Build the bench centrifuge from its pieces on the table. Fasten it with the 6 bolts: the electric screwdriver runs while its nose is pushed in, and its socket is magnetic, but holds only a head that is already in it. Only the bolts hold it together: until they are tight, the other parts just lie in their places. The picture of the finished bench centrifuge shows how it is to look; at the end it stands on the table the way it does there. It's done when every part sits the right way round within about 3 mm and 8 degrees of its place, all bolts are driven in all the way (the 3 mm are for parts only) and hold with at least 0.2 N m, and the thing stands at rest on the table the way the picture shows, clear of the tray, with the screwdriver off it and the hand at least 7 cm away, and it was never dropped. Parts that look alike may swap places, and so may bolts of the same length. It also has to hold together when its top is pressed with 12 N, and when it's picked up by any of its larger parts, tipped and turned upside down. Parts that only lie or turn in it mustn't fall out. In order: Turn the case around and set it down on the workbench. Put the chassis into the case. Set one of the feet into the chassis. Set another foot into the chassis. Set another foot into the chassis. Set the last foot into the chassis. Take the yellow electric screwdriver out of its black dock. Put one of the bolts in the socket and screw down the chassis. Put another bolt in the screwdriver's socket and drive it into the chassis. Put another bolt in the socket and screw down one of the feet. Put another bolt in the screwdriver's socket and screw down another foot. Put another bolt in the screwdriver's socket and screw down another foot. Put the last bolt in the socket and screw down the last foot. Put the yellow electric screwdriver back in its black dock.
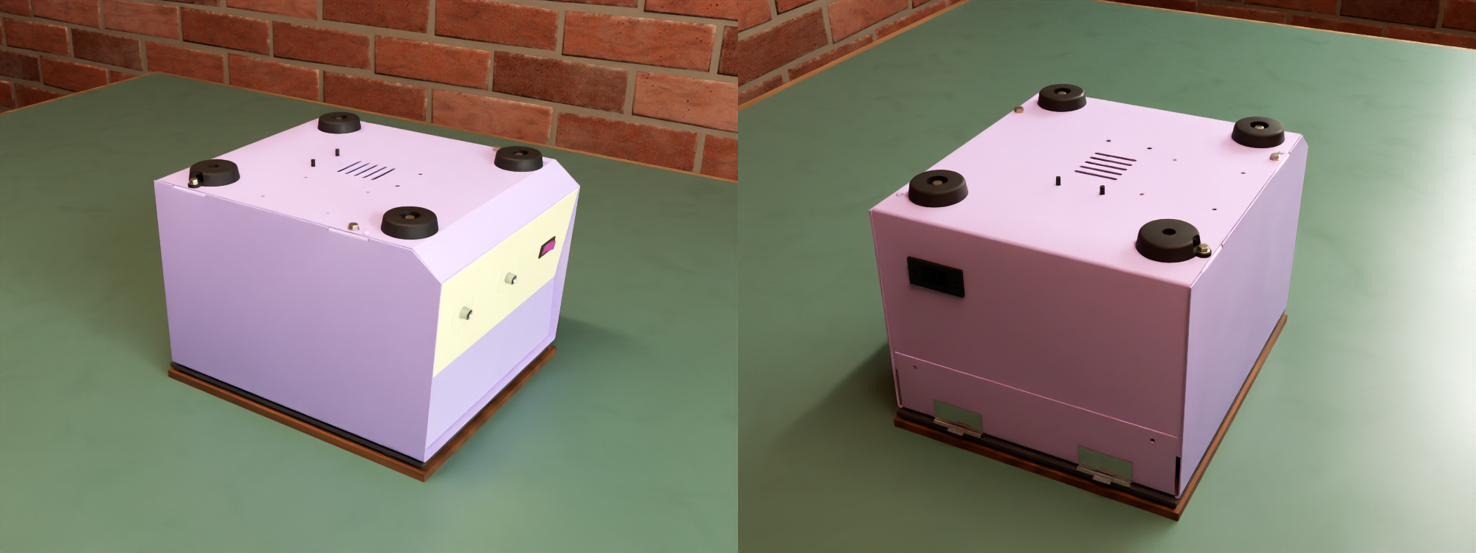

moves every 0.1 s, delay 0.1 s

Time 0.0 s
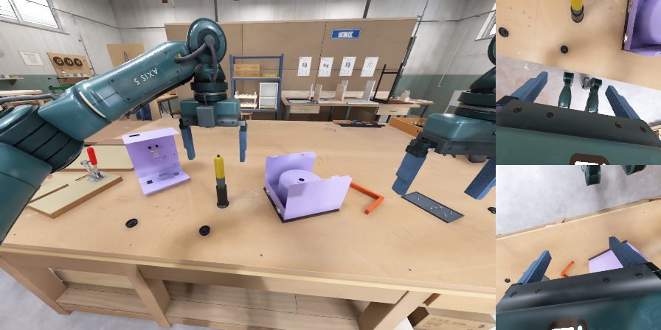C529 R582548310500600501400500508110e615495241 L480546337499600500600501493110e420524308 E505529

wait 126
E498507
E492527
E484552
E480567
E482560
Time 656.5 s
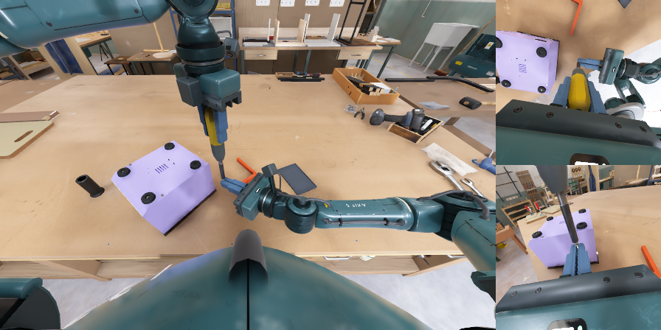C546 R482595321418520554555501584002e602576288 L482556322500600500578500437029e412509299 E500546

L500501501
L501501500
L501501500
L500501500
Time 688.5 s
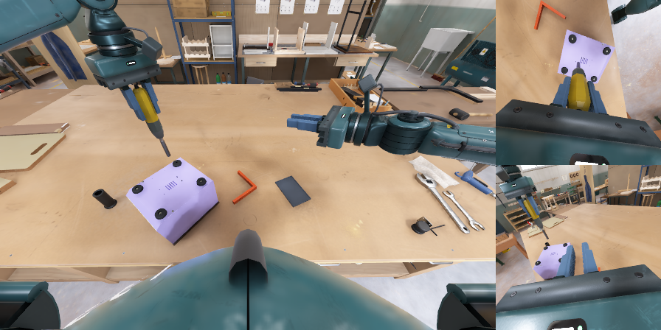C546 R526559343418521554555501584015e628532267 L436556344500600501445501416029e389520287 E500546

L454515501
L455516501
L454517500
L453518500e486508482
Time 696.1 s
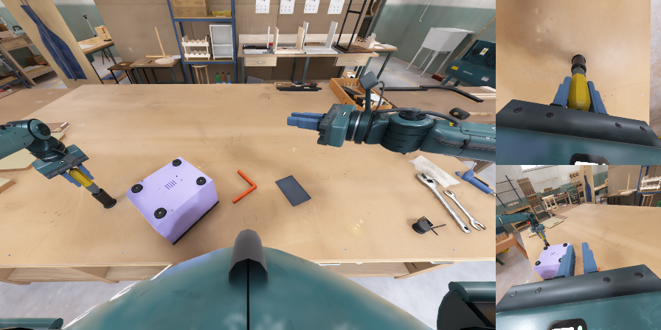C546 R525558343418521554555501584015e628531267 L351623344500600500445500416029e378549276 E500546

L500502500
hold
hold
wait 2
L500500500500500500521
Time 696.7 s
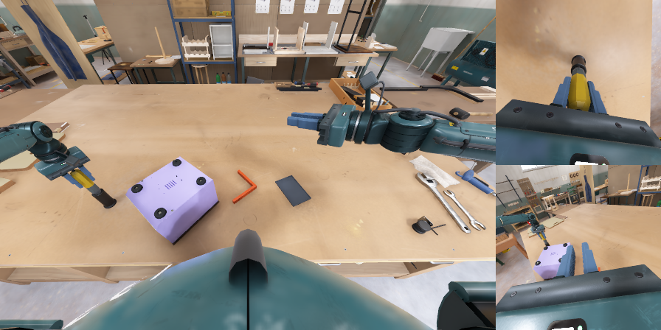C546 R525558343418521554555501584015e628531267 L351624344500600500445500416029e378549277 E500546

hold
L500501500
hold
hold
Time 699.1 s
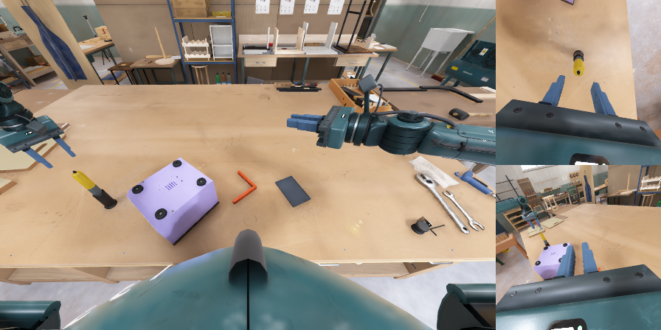C546 R525559343418521554555501584015e628532267 L351596344500600500445500416050e375539273 E500546

done
